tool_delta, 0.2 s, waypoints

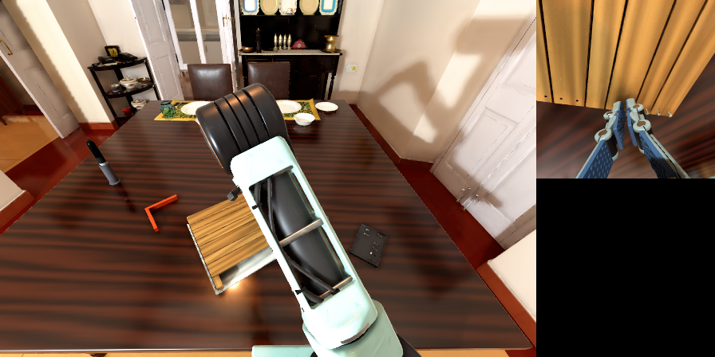R -31 620 585, 20 93 31, -87 2 49, 6. Base. Camera 689, 0 66 75, 100 0 0

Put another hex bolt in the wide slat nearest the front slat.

R500501502500500500494 B500500500
